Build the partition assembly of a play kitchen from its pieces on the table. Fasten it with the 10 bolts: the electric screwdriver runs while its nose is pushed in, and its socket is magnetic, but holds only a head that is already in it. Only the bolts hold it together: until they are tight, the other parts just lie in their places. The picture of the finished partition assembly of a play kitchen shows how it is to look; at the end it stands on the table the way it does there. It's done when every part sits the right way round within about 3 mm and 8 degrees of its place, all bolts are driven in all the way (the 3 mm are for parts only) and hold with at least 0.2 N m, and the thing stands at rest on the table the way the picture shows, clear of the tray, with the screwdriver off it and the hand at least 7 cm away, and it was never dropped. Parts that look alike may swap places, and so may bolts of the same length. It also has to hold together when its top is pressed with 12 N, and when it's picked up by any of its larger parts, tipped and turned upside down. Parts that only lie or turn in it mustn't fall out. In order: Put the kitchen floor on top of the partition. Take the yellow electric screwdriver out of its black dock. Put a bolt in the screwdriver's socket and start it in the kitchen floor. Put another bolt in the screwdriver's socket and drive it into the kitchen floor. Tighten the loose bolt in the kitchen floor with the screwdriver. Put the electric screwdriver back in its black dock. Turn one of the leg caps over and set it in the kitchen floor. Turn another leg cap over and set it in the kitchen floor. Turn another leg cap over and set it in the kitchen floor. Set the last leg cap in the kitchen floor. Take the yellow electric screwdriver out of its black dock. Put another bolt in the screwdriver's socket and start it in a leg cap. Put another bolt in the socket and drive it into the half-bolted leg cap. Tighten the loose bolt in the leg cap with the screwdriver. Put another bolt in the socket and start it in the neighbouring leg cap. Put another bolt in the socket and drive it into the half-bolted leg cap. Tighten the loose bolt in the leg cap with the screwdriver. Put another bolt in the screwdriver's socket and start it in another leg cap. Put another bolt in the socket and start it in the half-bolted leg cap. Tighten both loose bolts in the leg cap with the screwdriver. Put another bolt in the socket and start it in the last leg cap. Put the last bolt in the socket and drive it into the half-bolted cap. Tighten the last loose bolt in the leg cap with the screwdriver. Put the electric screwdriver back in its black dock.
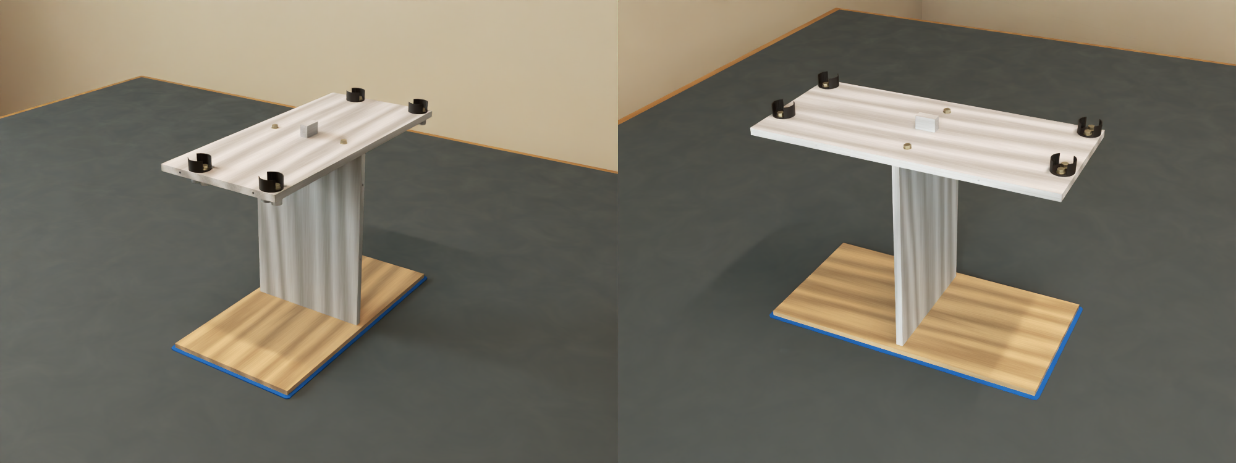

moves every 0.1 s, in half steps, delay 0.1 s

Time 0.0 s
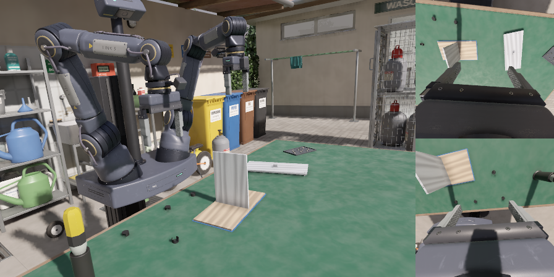C513 R463544432500600500438500421110e390470455 L523520506500600500562500578110e485470573

R498498501 L498498501
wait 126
R499492503 L499492503
R499480503e500480500 L499480503e500480500
R498466501e502462499 L498466501e500462500
R498454501e502448499 L498454501e500448500
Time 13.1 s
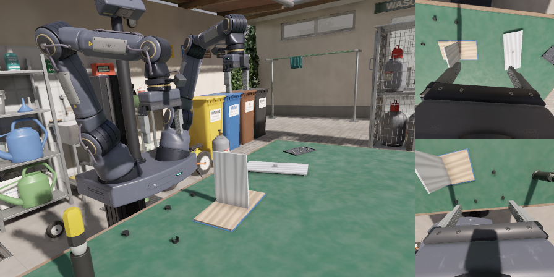C513 R463540432500600500438500421110e390466455 L523516506500600500562500578110e484466573

R498446501e502446499 L498446501e500446500
R499436503e502436499 L498436501e500436500
R499432503e501428497 L497432503e501428502
R499430503e502418495 L499430503e503418503
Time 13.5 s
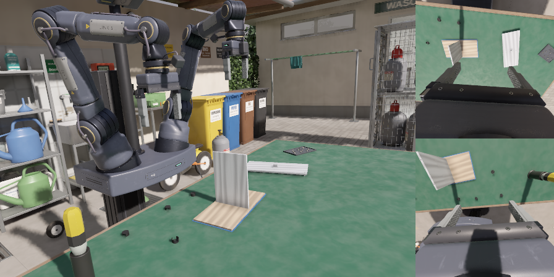C513 R464527433500600500438500421110e390456456 L523503506500600500562500578110e484456573

R498432501e501412491 L498432501e506412504
R498434501e502406488 L498434501e509406505
R496444502e501406487 L498442501e510406509
R498452501e502412484 L498454501e511410511
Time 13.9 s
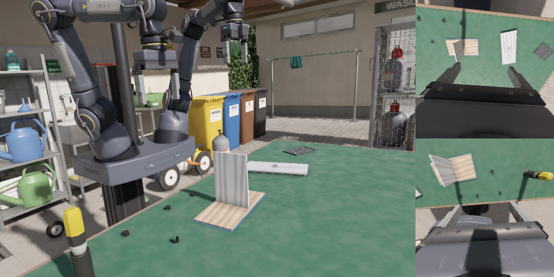C513 R463514433500600500438500421110e390446458 L523489506501600499562500578110e483445572

R498466501e501422482 L498466501e511420511
R498478501e502436484 L499478503e511434511
Re501454487 Le508454510
hold
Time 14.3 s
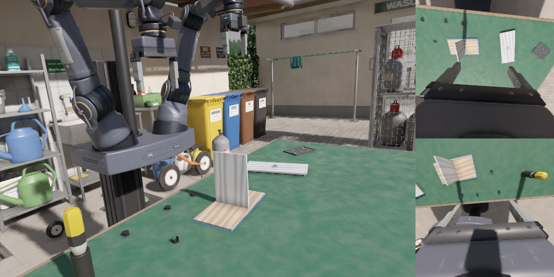C513 R463509432500600500438500421110e390436456 L523485506500600500562500578110e484436573

R499500503 L498500501
hold
hold
hold
hold
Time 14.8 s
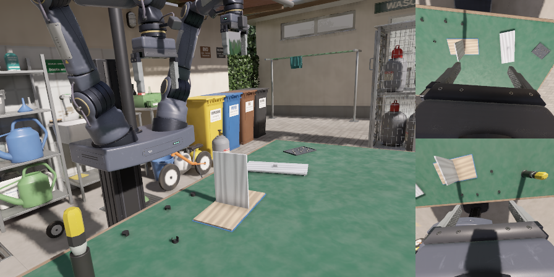C513 R464509433500600500438500421110e390436455 L523485506500600500562500578110e484435573

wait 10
L502504504
L507522512500498500500
L516544519500492500500
L528568527500480500500
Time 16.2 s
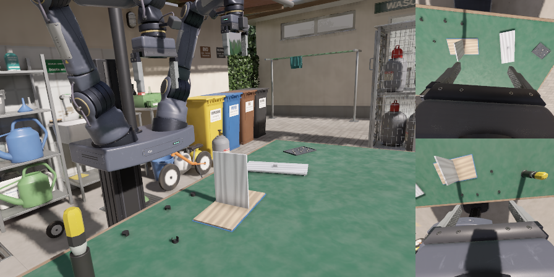C513 R464509432500600500438500421110e390436456 L525488507500600500561500579110e484435574

L536582531500468500500
L539592532500456500500
L539596532499450498500
L539596532499446498500
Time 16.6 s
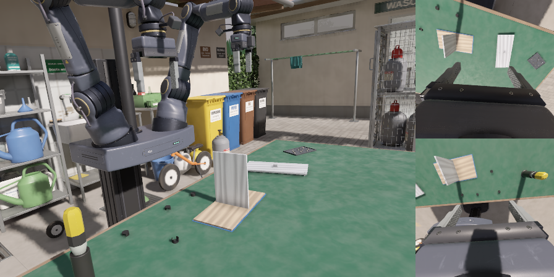C513 R464509433500600500438500421110e390436456 L533506513500600500539500592110e486436574

L540592534499444498500
L540592534500444500500
L539592532500446500500
L538592530499446498500
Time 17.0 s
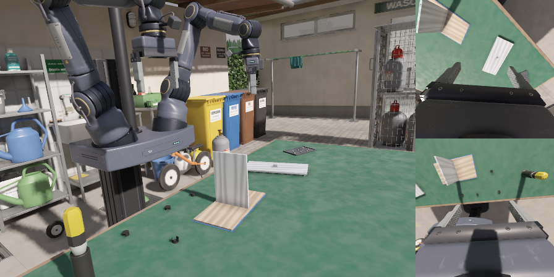C513 R464509433500600500438500421110e390436455 L541526520500600500499500600110e492437570

L538592530499446498500
L537592532499446498500
L537590532499446498460
L538594534500444500460
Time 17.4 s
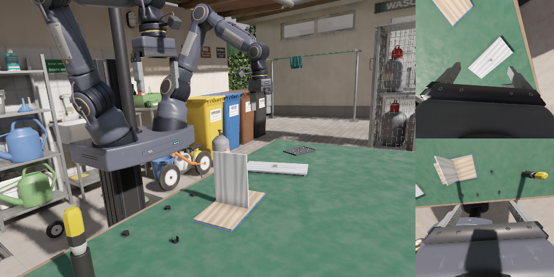C513 R464509433500600500438500421110e390436456 L550546526500600500461500592110e501442563

L538596534500444500460
L538594534499446498460
L536596535499446498460
L532596532499448498460
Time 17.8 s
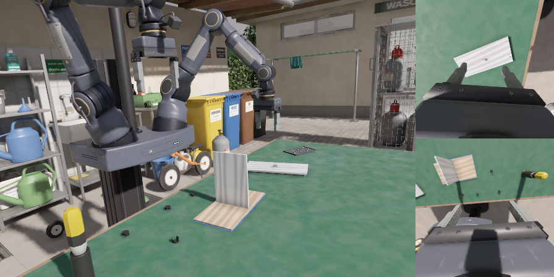C513 R464509433500600500438500421110e390436456 L558567533500600500427500569069e513451555

L529598529499452498472
L525600524500460500500
L520592518500474500500
L512576508499488498500
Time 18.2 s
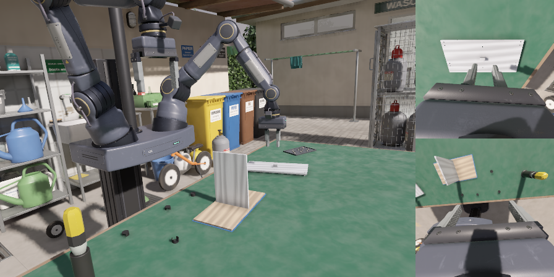C513 R464509433500600500438500421110e390436456 L565588538500600500409499542034e526465550

L503554503499496498500
L500534500
L500520500
hold
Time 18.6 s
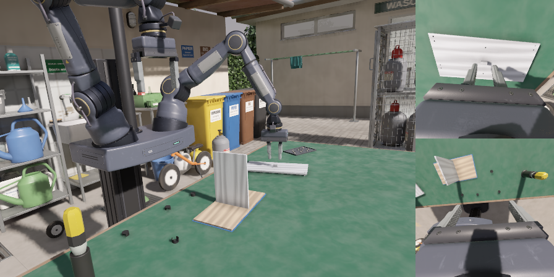C513 R464509433500600500438500421110e390436456 L566599539500600500408500539034e530472549

hold
hold
hold
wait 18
L498506501
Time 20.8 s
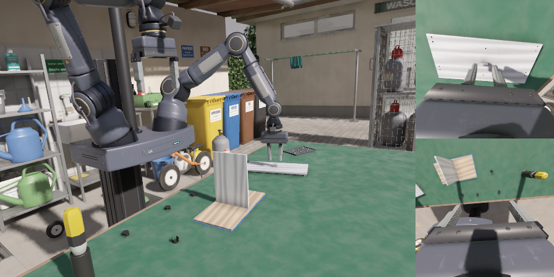C513 R464509433500600500438500421110e390436456 L566600539500600500408500539034e530472549

L501514502502498499500
L501520502
L498520501
L498516501
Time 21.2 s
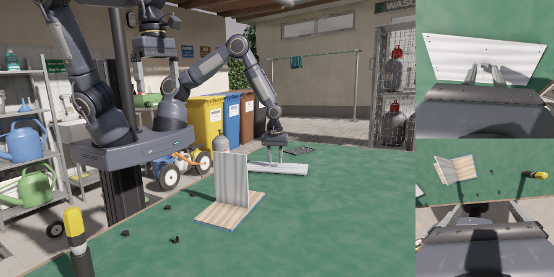C513 R464509433500600500438500421110e390436456 L566604539500600501408500538034e531475548

L500512500
L500508500
L500504500
L498502501
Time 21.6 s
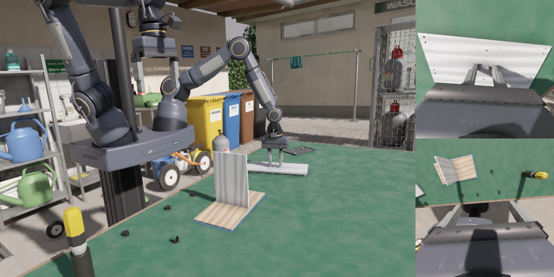C513 R464509433500600500438500421110e390436456 L566606539500600501408500538034e532477547

hold
L498500501500500500466
hold
hold
hold
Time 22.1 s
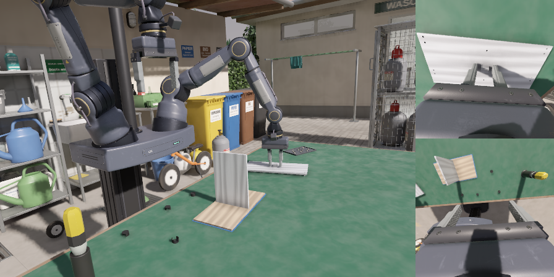C513 R464509433500600500438500421110e390436456 L566606539500600501408500538032e532477547

hold
hold
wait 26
R495502498 L498494501
R488510486 L498482501
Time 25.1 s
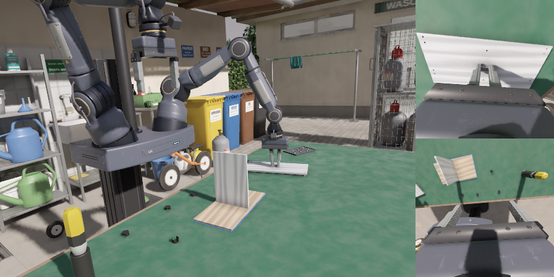C513 R464509433500600500438500421110e390436456 L566606539500600501408500538017e532477547

R476520469500498500500 L497468499
R461532447500496500500 L494450491500502500500e482462509
R453540433500494500500 L488438481500506500500
R448546424499492498500 L479430463500514500500
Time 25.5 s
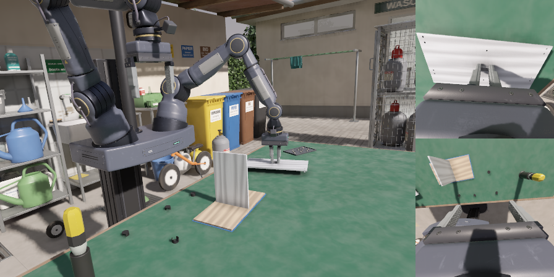C513 R458514424500600500440500420110e389436455 L566599538500600501408500539017e529470549

R444548421499488498500 L469430450500522500500
R442548420500488500500 L467432446500530500500
R439548419498488501500 L467438446500536500500
R440546421498490501500 L470444447500538500500
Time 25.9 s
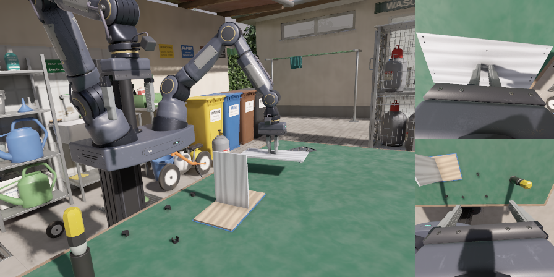C513 R447525407500600501446501416110e390437452 L560585528501600500416500555017e520459546

R442544420498490501460 L469446450498538501500
R442546420499488498460 L466446449498538501500
R443550424499488498460 L462448449500538500500
R444554426498488501500 L460450445500538500500
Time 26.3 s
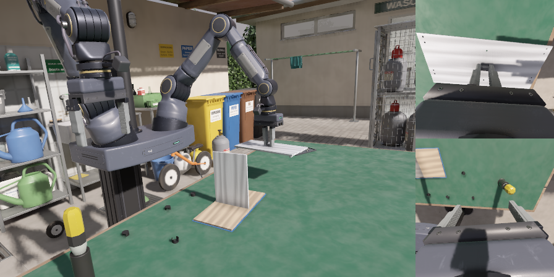C513 R435535391500600501454501411110e393440444 L553574517501600500435501576017e513452545

R449556428498488501500 L461452442500538500500
R457560436498490501500 L466454443500538500500
R463564446498492501460 L464452439500540500500
R476558467497496499473 L463454442500538500500
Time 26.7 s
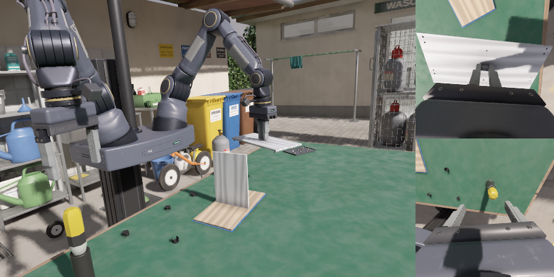C513 R425548376500600501461500408078e396447433 L545564504501600500459500591017e507448544

R487548484 L461456442500538500500
R494534496500500500500 L460456443498538501500
R498522501 L460458443498538501500
L461460440500538500500
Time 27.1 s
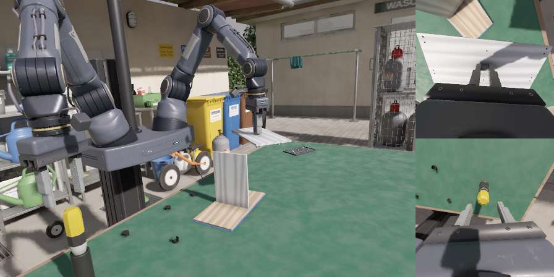C513 R422557372500600501462501407058e397451429 L537555492501600499486501599017e503446542

R500502504 L462462438500538500500
L462464438500538500500
L463468440500538500500
L462472438498540501500
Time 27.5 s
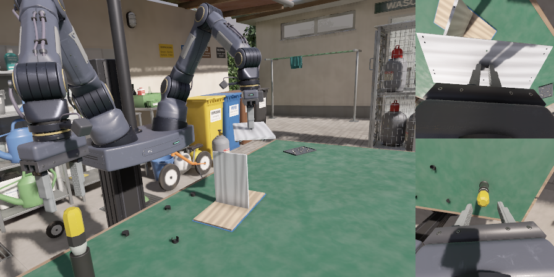C513 R422558372500600500462500408058e397451429 L529547478501600500514500599017e501446538

L460476434498540501500
L458482433499538498500
L458492433499536498500
L462512438500530500500
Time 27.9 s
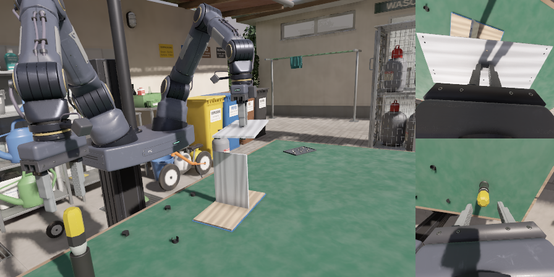C513 R422558372500600500462500408058e397451429 L521543464501600499541500591017e499449530

L467534446498522501500
R501498502 L479554465498512501500
L492560486e514530471
L500550500
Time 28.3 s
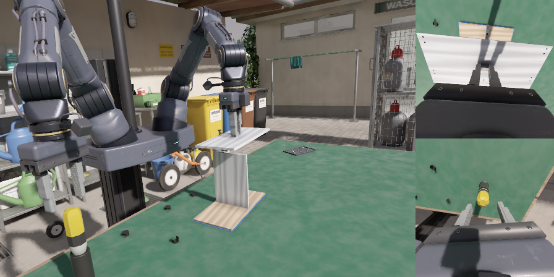C513 R422558372500600500462500408058e397451429 L515551454501600499554501584017e501455521

L499532503
L497514503
hold
hold
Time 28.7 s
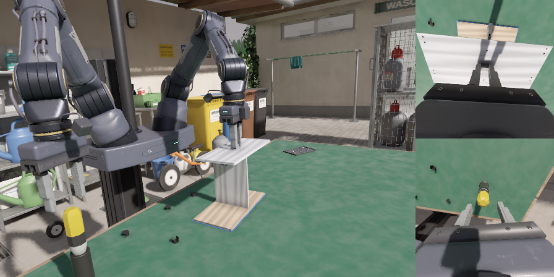C513 R422558372500600500462500408058e397451429 L515558454501600499554501584017e501457519

hold
L501498502
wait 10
L498498505
L491498510500502500500
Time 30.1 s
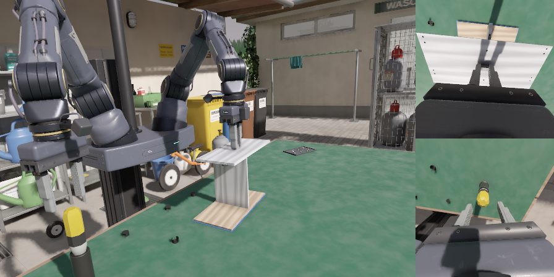C513 R422558372500600500462500408058e397451429 L515558454501600499554501584017e501457519

L484500515
L479500517
L476502521502500499500
L479502517
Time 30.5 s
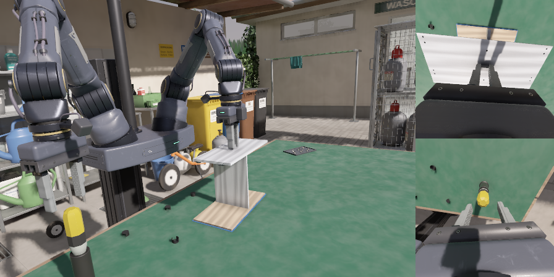C513 R422558372500600500462500408058e397451429 L511558456501600499554501584017e500455521

L486502512
L493502509
L498504505
L501506502
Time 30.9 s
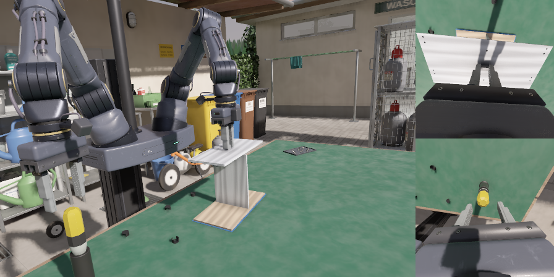C513 R422558372500600500462500408058e397451429 L509559458501600499554500584017e499454521

L501506502
L499504503
hold
L499500503
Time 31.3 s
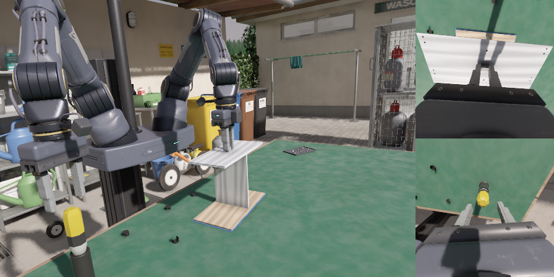C513 R422558372500600500462500408058e397451429 L509561458501600499554500584017e499455520

hold
hold
hold
hold
hold
hold
hold
L500500504
hold
L500502504
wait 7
L500500504
L500498504
L500496506
hold
L499496503500498500500
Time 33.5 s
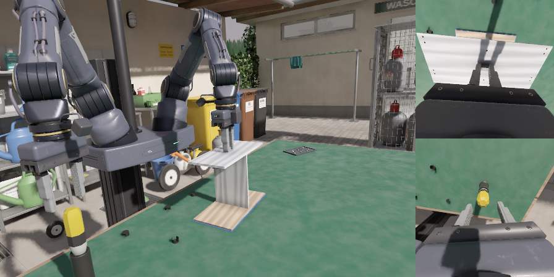C513 R422558372500600500462500408058e397451429 L509561459501600499554500584017e499454521

hold
L501498502500500500500
L501500502
L501502502
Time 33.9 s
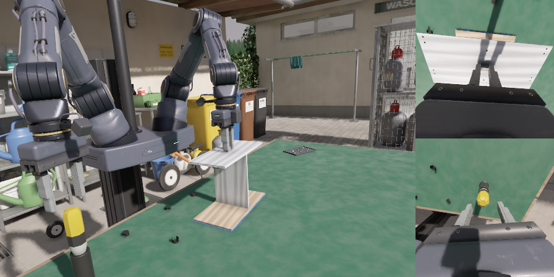C513 R422558372500600500462500408058e397451429 L509561459501600500554500584017e499455520

hold
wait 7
L499498503
L499494503
hold
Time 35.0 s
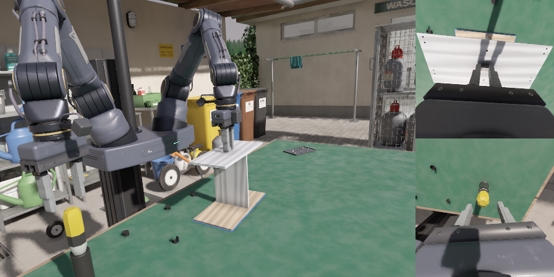C513 R422558372500600500462500408058e397451429 L509561458501600500554500584017e499455520

hold
hold
L501498502
L501502502
L501504502
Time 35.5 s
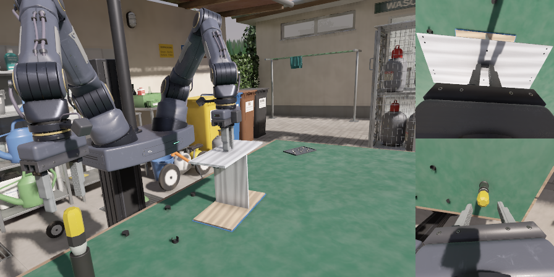C513 R422558372500600500462500408058e397451429 L509561458501600500554500584017e499455520

L499502503
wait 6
L499502503500500500515
hold
hold
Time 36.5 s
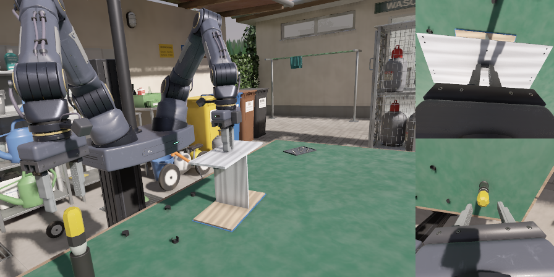C513 R422558372500600500462500408058e397451429 L509561458501600500554500584019e499455520

hold
hold
hold
hold
hold
